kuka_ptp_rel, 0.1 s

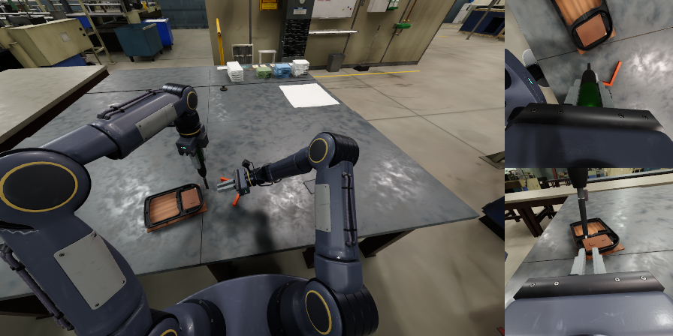R joints -2 54 0 92 70 59 40, 508 52 106, 0 96 -27, 100 0 -1, 13. L joints -18 31 8 70 -22 88 100, 505 103 274, -1 0 -100, 95 -31 -1, 30. Torso joints 431. Base. Head -9 46. Camera 53 -14 686, 68 -11 -72, -16 -99 0

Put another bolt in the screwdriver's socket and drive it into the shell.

R: PTP_REL {A1 -4.98, A2 0.81, A3 -3.05, A4 -4.28, A5 -5.05, A6 -0.93, A7 7.62}
R: GRIP(0.0)
L: PTP_REL {A1 1.77, A2 -1.70, A3 -0.50, A4 2.00, A5 0.09, A6 -0.99, A7 -1.92}
L: GRIP(0.3)
